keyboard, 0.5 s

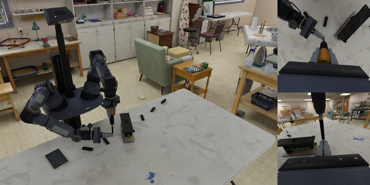R -176 943 1072, 97 13 19, 19 1 -98, 2. L -166 772 1072, 0 100 1, 73 -1 68, 28. Base. Camera 1081, 1 50 87, 100 -1 0

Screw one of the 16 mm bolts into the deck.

R> x2 L> d1 f1 q55 x28
